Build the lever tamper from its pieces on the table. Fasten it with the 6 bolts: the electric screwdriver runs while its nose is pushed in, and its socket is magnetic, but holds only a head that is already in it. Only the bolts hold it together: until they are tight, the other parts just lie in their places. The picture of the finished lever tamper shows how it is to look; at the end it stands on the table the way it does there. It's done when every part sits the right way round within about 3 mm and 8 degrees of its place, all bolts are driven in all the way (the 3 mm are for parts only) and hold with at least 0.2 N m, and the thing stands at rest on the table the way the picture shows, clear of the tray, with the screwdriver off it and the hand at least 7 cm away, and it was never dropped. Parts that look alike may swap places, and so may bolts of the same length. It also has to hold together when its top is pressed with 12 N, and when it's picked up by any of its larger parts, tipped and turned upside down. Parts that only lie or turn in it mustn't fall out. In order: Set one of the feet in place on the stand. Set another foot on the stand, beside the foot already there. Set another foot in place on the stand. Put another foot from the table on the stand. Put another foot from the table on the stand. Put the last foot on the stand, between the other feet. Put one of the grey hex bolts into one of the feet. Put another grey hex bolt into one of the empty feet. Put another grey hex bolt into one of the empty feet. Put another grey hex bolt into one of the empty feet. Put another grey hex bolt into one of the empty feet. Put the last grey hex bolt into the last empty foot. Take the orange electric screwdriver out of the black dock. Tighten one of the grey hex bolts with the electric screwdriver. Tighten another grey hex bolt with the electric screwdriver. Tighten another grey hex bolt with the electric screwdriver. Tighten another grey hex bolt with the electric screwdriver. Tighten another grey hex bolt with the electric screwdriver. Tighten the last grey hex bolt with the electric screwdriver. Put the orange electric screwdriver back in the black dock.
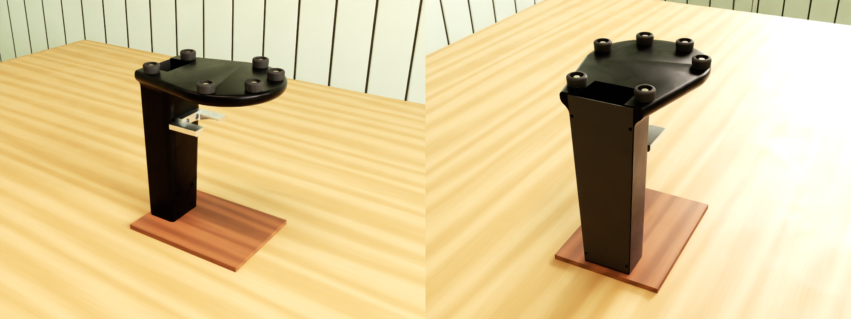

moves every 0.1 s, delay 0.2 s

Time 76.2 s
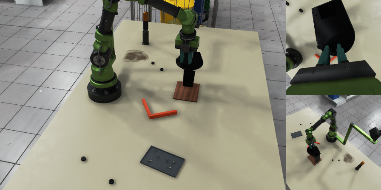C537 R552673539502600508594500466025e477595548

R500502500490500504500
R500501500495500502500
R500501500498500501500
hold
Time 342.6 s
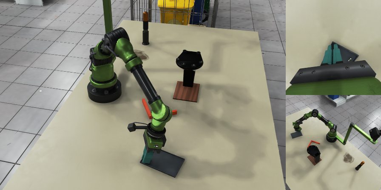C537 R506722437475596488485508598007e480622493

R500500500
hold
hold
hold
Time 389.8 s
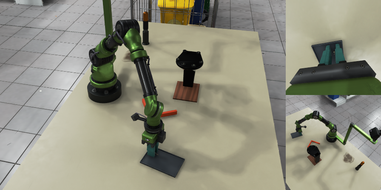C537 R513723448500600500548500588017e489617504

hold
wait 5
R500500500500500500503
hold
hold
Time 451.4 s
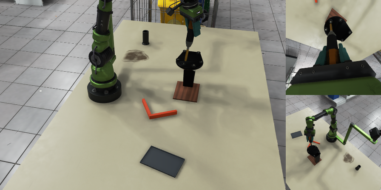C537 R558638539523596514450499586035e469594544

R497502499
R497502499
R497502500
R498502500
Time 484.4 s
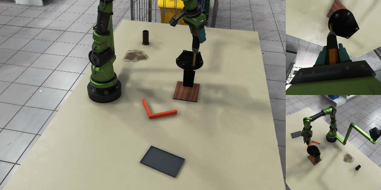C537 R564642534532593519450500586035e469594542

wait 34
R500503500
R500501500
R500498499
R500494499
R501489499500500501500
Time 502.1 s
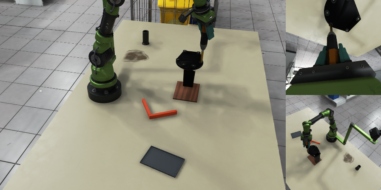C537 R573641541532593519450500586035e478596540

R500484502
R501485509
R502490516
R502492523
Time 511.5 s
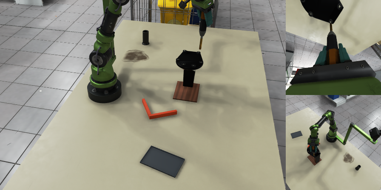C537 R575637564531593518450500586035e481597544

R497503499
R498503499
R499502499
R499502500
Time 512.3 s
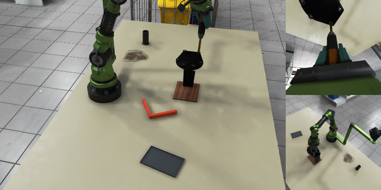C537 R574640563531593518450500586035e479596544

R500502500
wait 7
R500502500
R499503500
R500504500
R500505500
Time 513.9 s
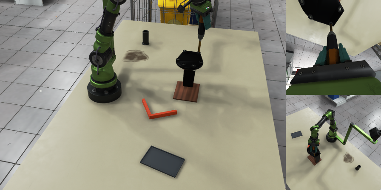C537 R574641563531593518450500586035e479596544

R501501499
R500500499
hold
hold
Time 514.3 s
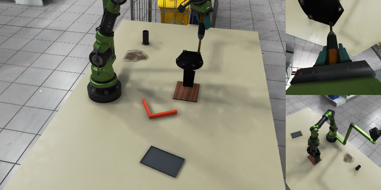C537 R574640563531593519450499586035e479596544

hold
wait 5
R500502499
R500503500
R500503500
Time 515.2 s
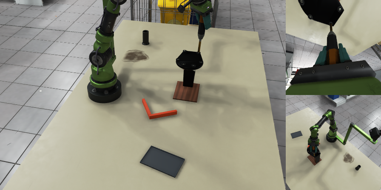C537 R574640563531593519450499586035e479596544

R500503500
R500504500
hold
hold
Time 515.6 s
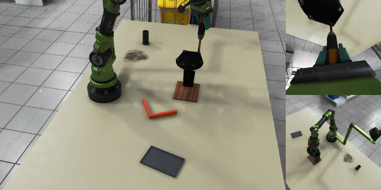C537 R574641563531593519450499586035e479596544

R500503500
hold
R500504500
hold
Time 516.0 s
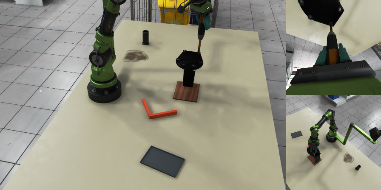C537 R574641563532593519450500586035e479596544

hold
hold
hold
hold
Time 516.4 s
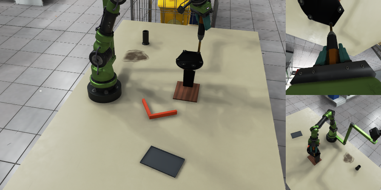C537 R574641563532593519450500586035e478596544

R500504500
hold
hold
hold
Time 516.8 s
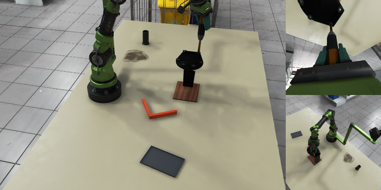C537 R574641563532593519450500586035e478596544

R500504500
hold
hold
hold
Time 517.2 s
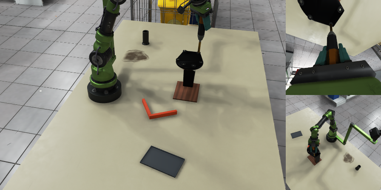C537 R574642563532593519450500586035e478596544

hold
hold
hold
hold
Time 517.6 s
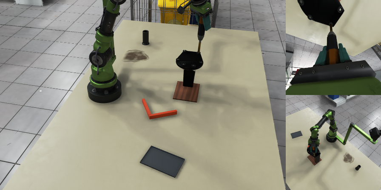C537 R574642563532593519450500586035e478596544

hold
hold
R500503501
hold
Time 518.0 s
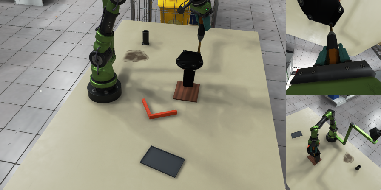C537 R574642563532593519450500586035e478596544

R500504500
hold
R499504500
hold
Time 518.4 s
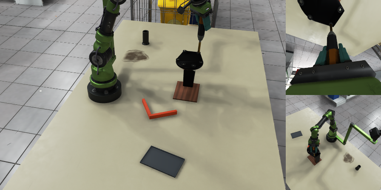C537 R574642563532593519450500586035e478596544

hold
hold
hold
hold
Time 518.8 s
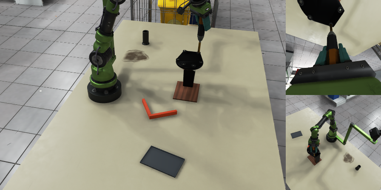C537 R574642563532593519449500586035e478596544

hold
hold
hold
hold
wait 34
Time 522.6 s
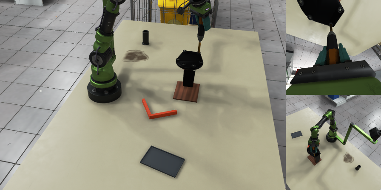C537 R574642563532593519450500586035e478596544

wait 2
R500503500
R500501500
R500498500
R500495501
R499492501
R498486501
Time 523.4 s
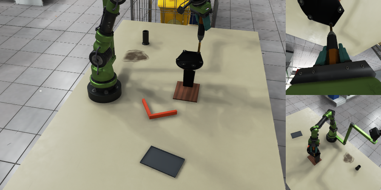C537 R574641563532593519450500586035e479596544

R492485503
R487490506
R480494508
R476497508
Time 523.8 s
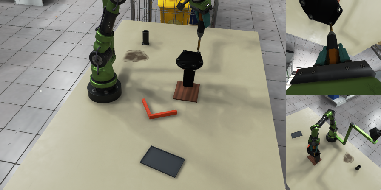C537 R572637564531593518450500586035e476595545

R477499507
R481502506
R486502504
R491500502
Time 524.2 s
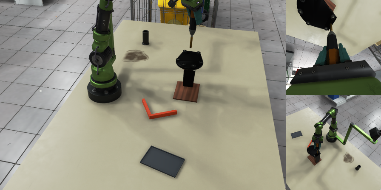C537 R562636567532593518450500586035e466593548

hold
R499500500
hold
hold
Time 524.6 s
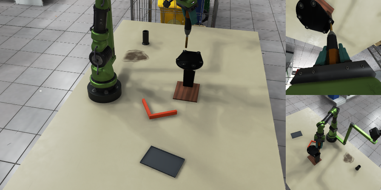C537 R559637568531593518450500586035e464593549

hold
hold
hold
hold
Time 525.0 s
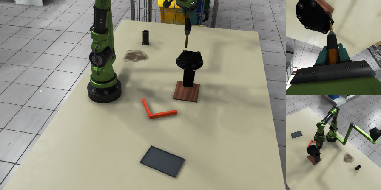C537 R559637568531593518450500586035e464593549

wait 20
R499500499
R497501498
R496502498
R497502498
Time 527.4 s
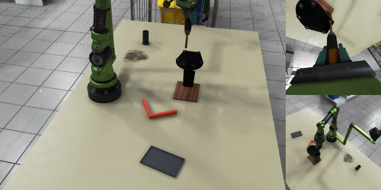C537 R559637568531593518450500586035e463593549

R498503498
R499503499
R500503500
R500502501
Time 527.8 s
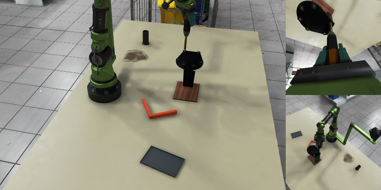C537 R558639567531593518450500586035e462593549

R500501500
R499502500
hold
R500503500
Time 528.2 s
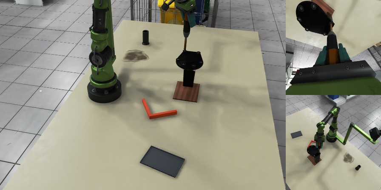C537 R558640567532593519450500586035e462593549

hold
hold
hold
hold
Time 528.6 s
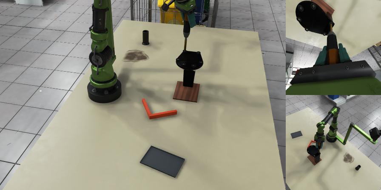C537 R558640567532593519450500586035e462593549

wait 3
R499503500
R499504500
R499505499
hold
R500504499
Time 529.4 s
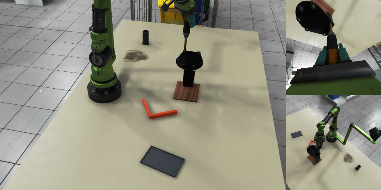C537 R557640567532593519450500586035e462592549

hold
hold
R500502500
R500501500
R500500501
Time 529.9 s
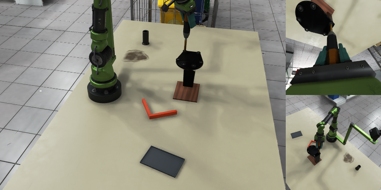C537 R558641567532593519450500586035e462592549

hold
hold
R499501500
hold
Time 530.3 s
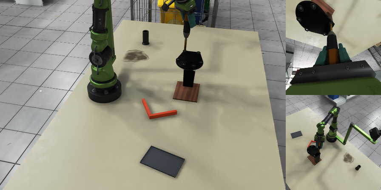C537 R558640567532593518450500586035e462593549

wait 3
R500502500
R500503500
R500504501
R501504500
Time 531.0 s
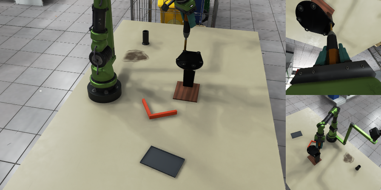C537 R558640567532593518450500586035e462593549

hold
hold
R500503499
hold
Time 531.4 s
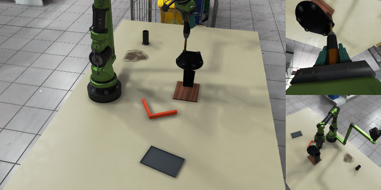C537 R558641567531593518450500586035e462593549

hold
R500503500
hold
R500503500
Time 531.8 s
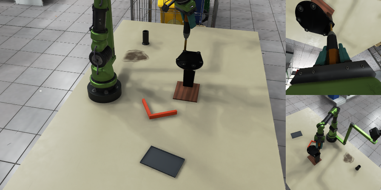C537 R558641567532593519450500586035e462593549

hold
hold
R500503500
hold
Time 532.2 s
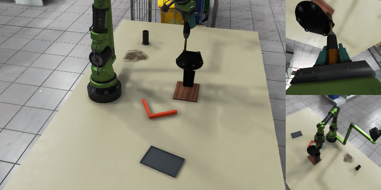C537 R558641567532593519450500586035e462593549

R500503499
hold
hold
R500504500
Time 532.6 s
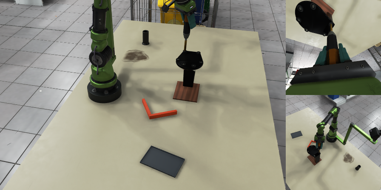C537 R558641567532593519450500586035e462593549

hold
hold
hold
hold
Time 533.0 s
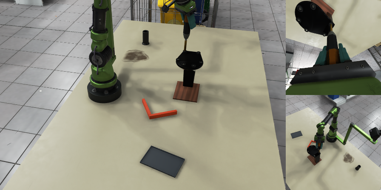C537 R558642567532593519450500586035e462593549

hold
hold
hold
hold
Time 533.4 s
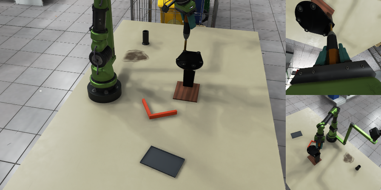C537 R558642567532593519450500586035e462593549

hold
hold
R500503500
R500504500
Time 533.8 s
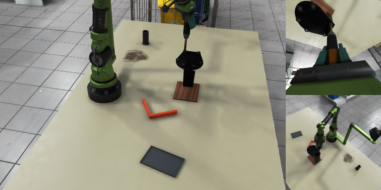C537 R558642567532593519450500586035e462593549

hold
hold
hold
R500504500
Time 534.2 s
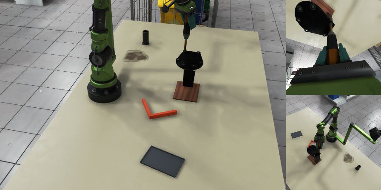C537 R558642567532593519450500586035e462593549

hold
R500504499
R500504500
hold
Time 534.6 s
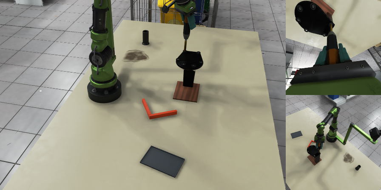C537 R558642567532593519450500586035e462593549

hold
hold
hold
hold
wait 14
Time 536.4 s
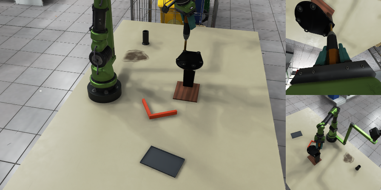C537 R558642567532593518450500586035e462593549

hold
hold
hold
hold
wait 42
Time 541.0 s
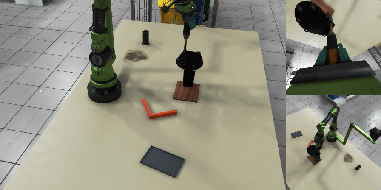C537 R558642567532593518450500586035e462593549

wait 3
R500503500
R500502500
R500499500
R501496500
R501492500
R500486501
